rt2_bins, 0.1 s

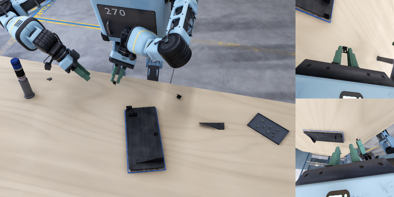R 393 -95 182, -8 64 -76, -87 -41 -26, 29. L 300 -7 94, 57 -22 -79, 24 -87 42, 18. Base. Camera 1184 347 959, -67 -15 -72, -23 97 1

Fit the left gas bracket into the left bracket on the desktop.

0 125 130 128 137 145 113 188 132 129 132 102 125 134 220 128 128 128
